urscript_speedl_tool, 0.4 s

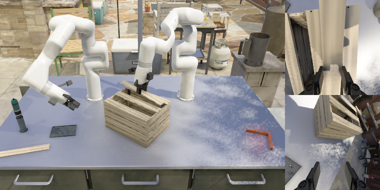R -366 753 1091, 76 65 0, 54 -62 -57, 58. L -2 727 1221, -11 99 0, 65 7 76, 41. Camera 976, 0 53 85, 100 0 0

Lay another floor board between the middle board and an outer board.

speedl(in_tool([-0.186, -0.119, -0.100, 0.43, -0.38, 0.47]), a=5) # right
rq_move(90) # right
speedl(in_tool([-0.004, 0.003, 0.051, -0.12, -0.16, -0.12]), a=5) # left
rq_move(161) # left
